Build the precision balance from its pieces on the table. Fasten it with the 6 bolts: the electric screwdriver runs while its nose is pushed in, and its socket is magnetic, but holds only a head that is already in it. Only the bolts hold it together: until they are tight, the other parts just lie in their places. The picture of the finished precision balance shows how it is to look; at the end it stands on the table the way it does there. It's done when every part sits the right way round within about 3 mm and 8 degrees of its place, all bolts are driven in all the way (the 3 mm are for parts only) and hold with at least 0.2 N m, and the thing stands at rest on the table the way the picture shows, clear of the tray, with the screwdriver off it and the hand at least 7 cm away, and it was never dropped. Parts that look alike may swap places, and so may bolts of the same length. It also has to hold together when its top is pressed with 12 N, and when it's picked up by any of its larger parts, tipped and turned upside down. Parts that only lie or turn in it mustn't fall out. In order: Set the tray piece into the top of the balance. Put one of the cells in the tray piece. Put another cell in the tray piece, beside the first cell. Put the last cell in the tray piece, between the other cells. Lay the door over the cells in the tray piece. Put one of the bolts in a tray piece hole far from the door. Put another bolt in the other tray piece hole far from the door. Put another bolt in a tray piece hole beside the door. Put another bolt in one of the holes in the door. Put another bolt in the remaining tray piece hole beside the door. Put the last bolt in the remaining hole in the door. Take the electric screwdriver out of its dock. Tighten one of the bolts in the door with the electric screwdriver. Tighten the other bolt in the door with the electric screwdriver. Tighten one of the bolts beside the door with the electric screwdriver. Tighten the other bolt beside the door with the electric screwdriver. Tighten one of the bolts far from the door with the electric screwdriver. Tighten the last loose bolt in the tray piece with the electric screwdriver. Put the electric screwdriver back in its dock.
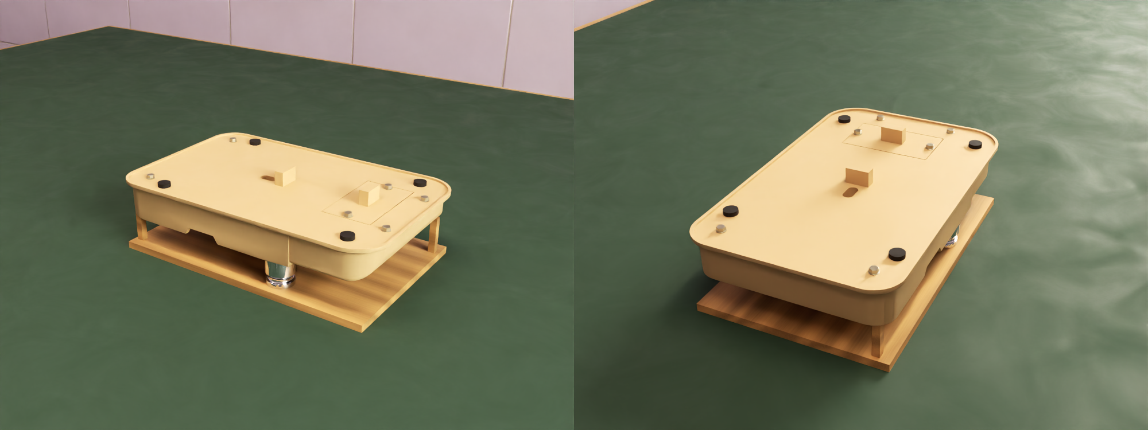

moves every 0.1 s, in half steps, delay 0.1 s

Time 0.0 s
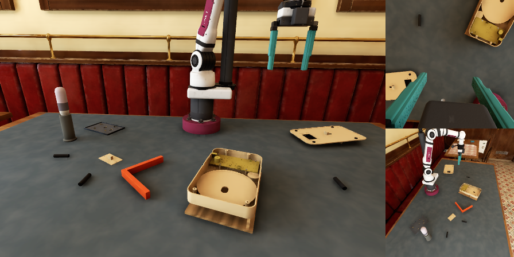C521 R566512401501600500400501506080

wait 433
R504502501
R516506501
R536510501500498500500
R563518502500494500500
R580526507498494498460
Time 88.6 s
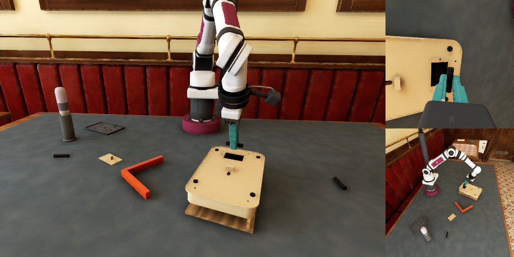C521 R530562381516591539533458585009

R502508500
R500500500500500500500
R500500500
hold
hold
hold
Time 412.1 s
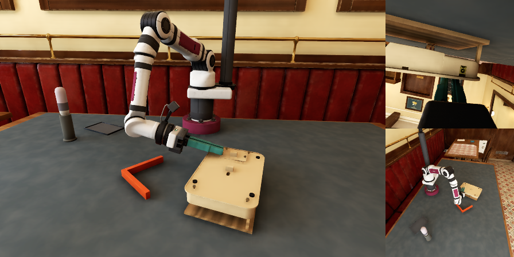C521 R521565380596523484515508599006

hold
hold
hold
hold
hold
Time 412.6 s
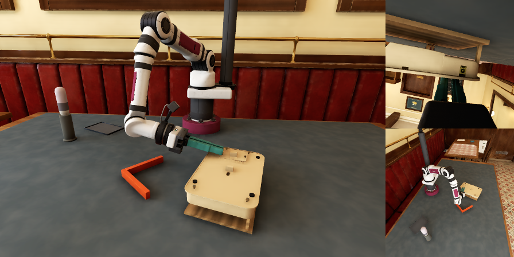C521 R521565380596523484515508599006

hold
hold
hold
hold
hold
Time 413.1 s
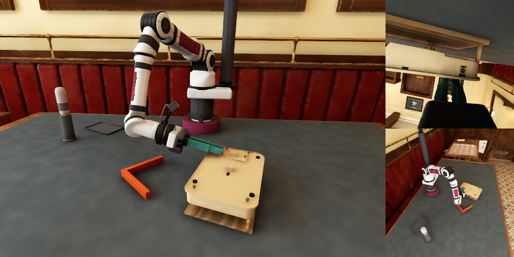C521 R521565380596523484515508599006

hold
hold
hold
hold
hold
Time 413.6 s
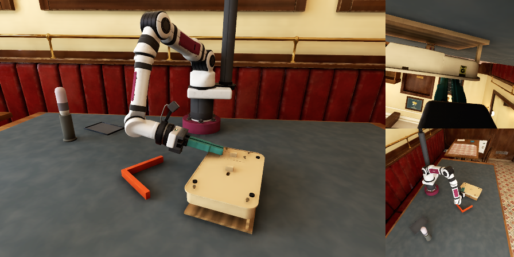C521 R521565380596523484515508599006

hold
hold
hold
hold
hold
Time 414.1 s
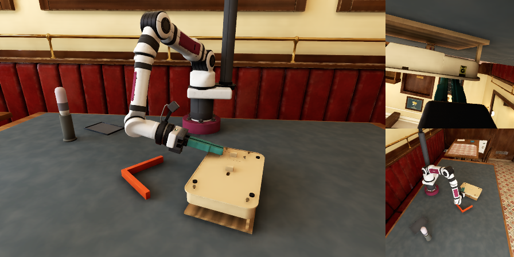C521 R521565380596523484515508599006

hold
hold
hold
hold
hold
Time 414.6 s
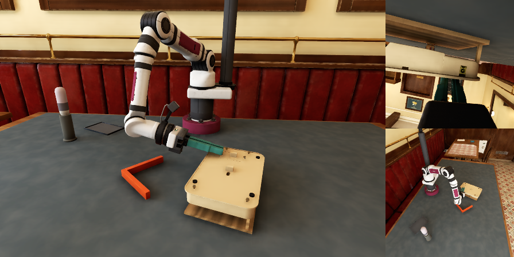C521 R521565380596523484515508599006

hold
hold
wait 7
R500500500498500500500
hold
R500500500496500501500
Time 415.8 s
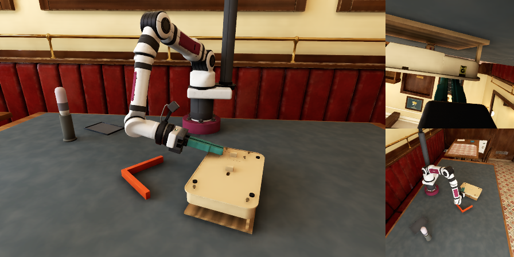C521 R521565380596523484515509598006

R500500502491500502500
R500500502492500500500
R500500500492500500500
R502502500494500501500
R502502500496500501500
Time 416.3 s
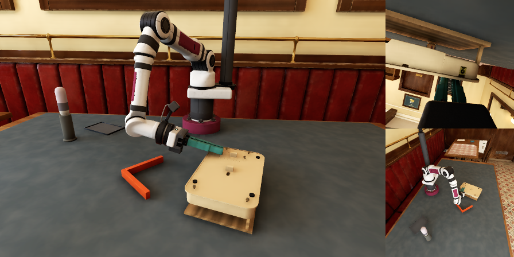C521 R521565380596523482515516598006

hold
hold
hold
hold
hold
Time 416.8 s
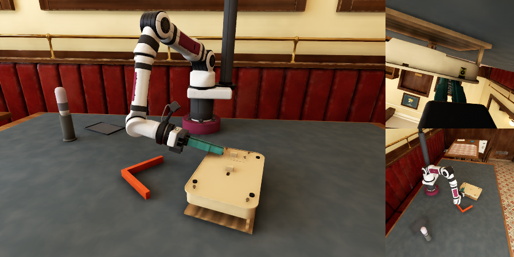C521 R522565380596523482514517597006

hold
hold
hold
hold
hold
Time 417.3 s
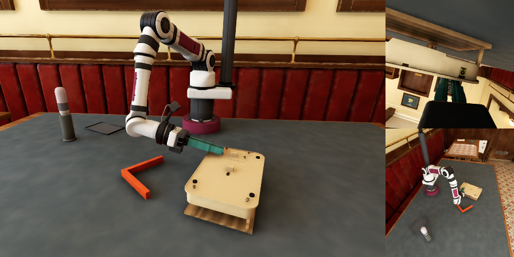C521 R522565380596523482514517597006

hold
hold
hold
hold
hold
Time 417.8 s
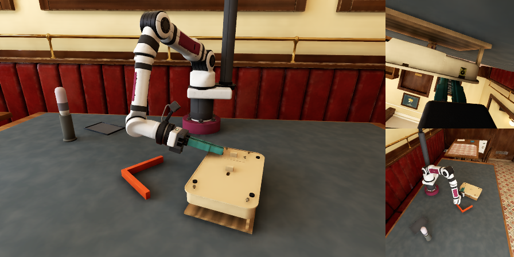C521 R522565380596523482514517597006

hold
hold
hold
hold
hold
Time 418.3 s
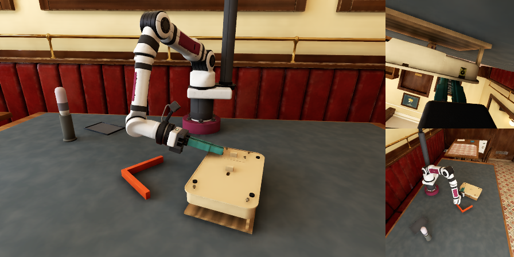C521 R522565380596523482514517597006

hold
hold
hold
hold
hold
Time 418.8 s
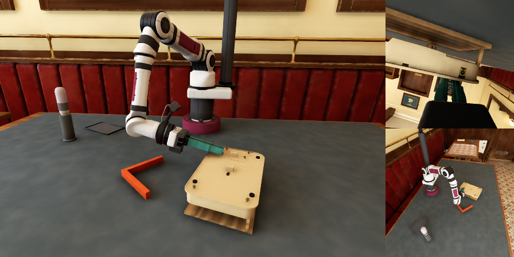C521 R522565380596523482514517597006

hold
hold
hold
hold
hold
